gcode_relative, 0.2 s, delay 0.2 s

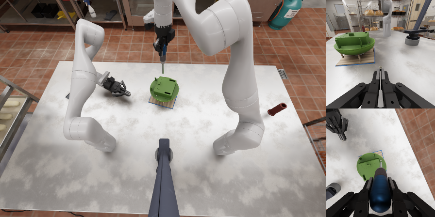R 482 21 317, 0 1 -100, 86 -52 -1, 34. L 368 249 73, -35 -90 -27, -93 37 -2, 2. Camera -98 2 805, 44 1 -90, 3 -100 0

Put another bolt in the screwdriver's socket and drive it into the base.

T1 G91 G1 X0.0 Y0.0 Z0.0 A0.0 B0.0 C0.0 S0.0
T2 G91 G1 X-1.8 Y-5.0 Z-2.1 A0.0 B0.0 C0.0 S0.0
